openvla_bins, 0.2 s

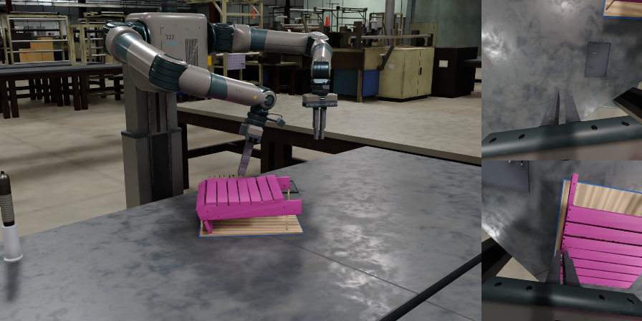R 4 36 1733, -27 94 21, 5 23 -97, 6. L 310 -97 2012, 1 97 24, -97 6 -23, 12. Base. Camera 582, -1 -97 -24

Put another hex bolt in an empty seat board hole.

127 130 128 128 128 128 0 128 128 128 128 128 128 24 128 128 128
